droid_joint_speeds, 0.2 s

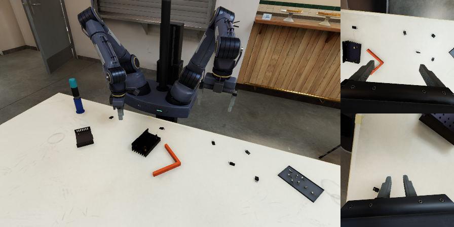R joints -6 34 23 113 -40 53 -59, 390 -72 838, 0 0 -100, 91 42 0, 28. L joints 3 6 -10 87 -18 83 -11, 402 379 1032, 0 0 -100, 0 100 0, 110. Torso joints 430. Base. Camera 1065 396 1420, -78 -23 -57, -33 94 6

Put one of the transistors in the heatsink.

[0.32, -0.53, -0.27, 0.54, 0.12, -0.32, 0.54, 0.74, 0.00, 0.00, 0.00, 0.00, 0.00, 0.00, 0.00, 0.00, 0.000, 0.000, 0.000, 0.00]
